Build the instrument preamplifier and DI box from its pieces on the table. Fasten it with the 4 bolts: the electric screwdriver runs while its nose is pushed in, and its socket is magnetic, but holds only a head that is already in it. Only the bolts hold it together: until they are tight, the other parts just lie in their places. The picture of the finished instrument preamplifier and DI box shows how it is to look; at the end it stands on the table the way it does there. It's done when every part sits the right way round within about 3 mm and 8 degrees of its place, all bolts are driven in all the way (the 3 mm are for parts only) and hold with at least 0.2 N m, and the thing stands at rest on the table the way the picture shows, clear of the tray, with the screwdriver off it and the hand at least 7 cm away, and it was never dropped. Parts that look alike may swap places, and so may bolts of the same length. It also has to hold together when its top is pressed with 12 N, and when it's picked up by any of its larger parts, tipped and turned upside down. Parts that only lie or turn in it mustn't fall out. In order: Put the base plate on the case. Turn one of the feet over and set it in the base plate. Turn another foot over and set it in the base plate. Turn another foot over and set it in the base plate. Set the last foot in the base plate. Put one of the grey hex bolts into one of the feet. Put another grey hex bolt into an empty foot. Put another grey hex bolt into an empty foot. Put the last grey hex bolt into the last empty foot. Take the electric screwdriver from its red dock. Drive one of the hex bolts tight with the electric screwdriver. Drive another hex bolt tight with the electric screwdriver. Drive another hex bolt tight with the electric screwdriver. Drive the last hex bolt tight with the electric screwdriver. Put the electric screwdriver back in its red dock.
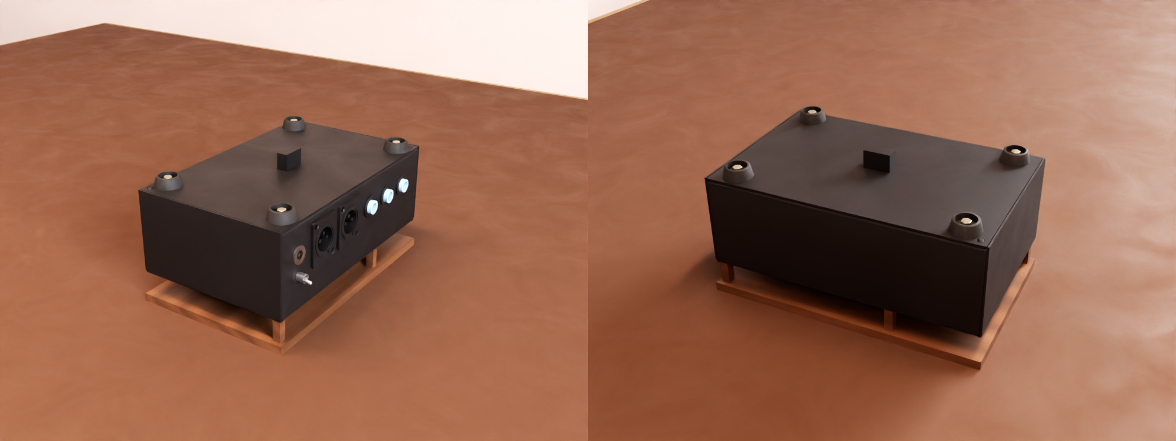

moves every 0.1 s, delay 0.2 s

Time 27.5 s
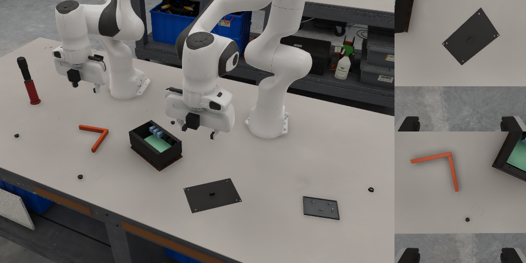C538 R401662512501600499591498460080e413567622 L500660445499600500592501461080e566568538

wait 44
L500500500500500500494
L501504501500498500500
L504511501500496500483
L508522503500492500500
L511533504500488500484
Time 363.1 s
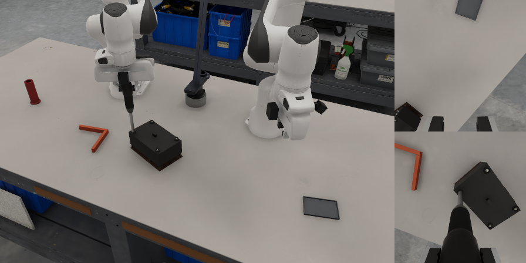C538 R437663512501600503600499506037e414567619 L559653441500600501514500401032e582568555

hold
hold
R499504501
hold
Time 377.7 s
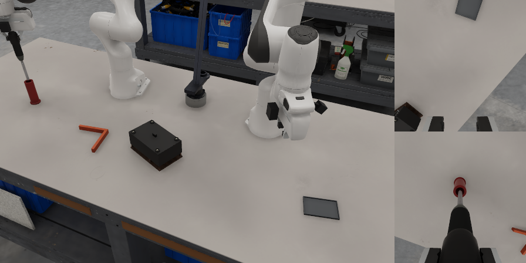C538 R306655596501600503600499507037e408573650 L559653441500600501514500401032e582568555

R500537500 L500500500
R501535500
R501529499
R500521499
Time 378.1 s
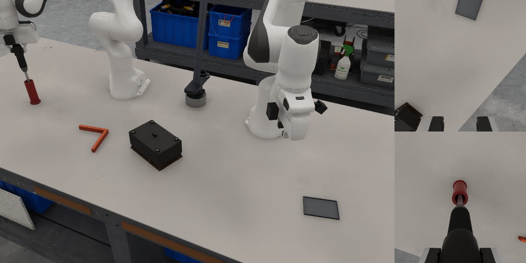C538 R306670596501600503600499507037e403572646 L559653441500600501514500401032e582568555

R500515499
R500511500
R500508500
R500505500
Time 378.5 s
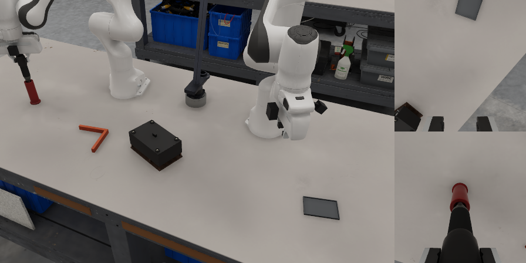C538 R306680595501600503600499507037e399570640 L559653441500600501514500401032e582568555

R500503499
hold
hold
hold
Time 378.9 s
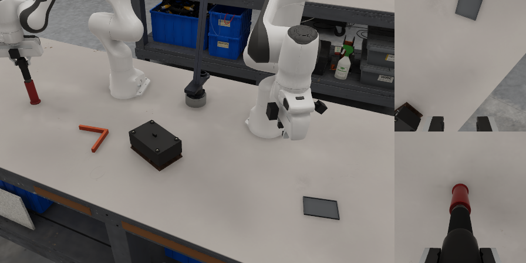C538 R306683595501600503600499507037e397570638 L559653441500600500514500401032e582568555

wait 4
R500501500500500500519
hold
hold
hold
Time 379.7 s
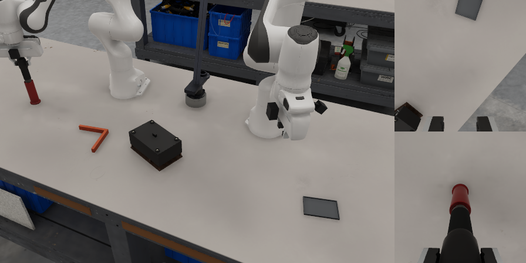C538 R306683595501600503600499507047e397570637 L559653441500600501514500401032e582568555

R500499500
R500492500
R500483500
R500471500
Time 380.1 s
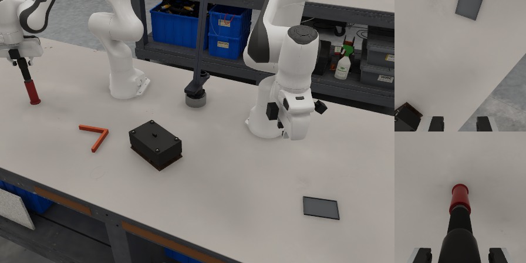C538 R306683595501600503600499507056e397570637 L559653441500600501514500401032e582568555

R500464500
R499465500
R500473499500500499500
R500482499
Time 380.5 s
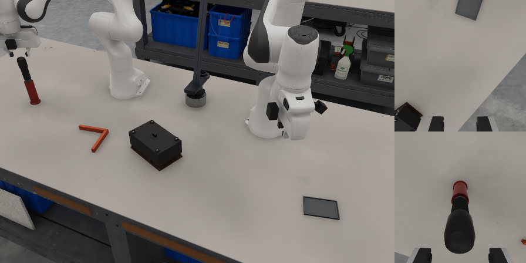C538 R306670595500600503600499507056e402571645 L559653441500600501514500401032e582568555

R499488499
R500492500
R500494500
hold
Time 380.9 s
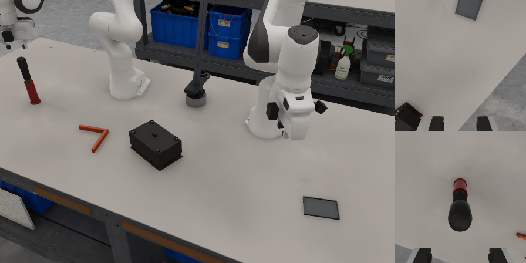C538 R305663595501600503600499507056e405572648 L559653441500600501514500401032e582568555

hold
hold
hold
hold
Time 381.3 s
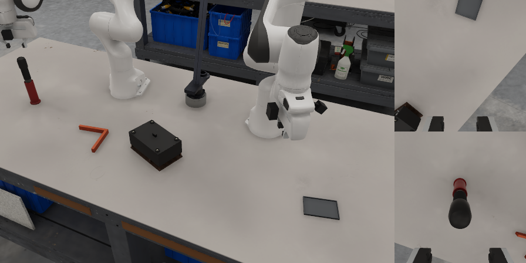C538 R306662595501600503600499507056e405573648 L559653441500600501514500401032e582568555

hold
hold
hold
hold
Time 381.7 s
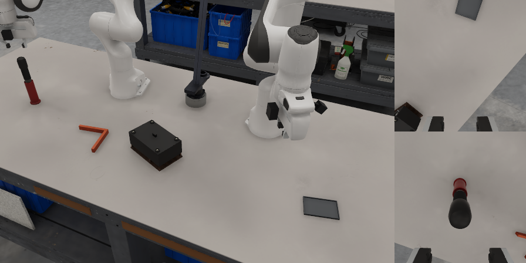C538 R306662595501600503600499507056e405573648 L559653441500600501514500401032e582568555

hold
hold
hold
hold
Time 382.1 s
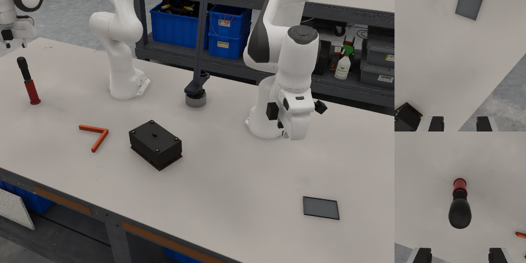C538 R306662595501600503600499507056e405573648 L559653441500600501514500401032e582568555

done
